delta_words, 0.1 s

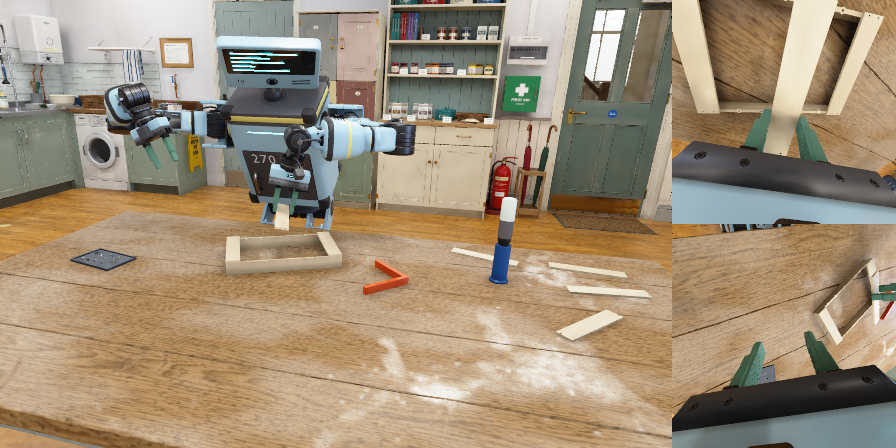R -518 246 1364, 40 91 -10, 88 -41 -22, 56. L -146 358 1246, -20 98 5, -97 -20 -10, 36. Base. Camera 491, 1 31 95, 100 -2 0

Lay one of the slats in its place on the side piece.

R left 34 down 8 away 17 tipaway 4 tipleft 14 L right 23 down 28 near 10 tipnear 1 ccw 3 tipright 7 close 36
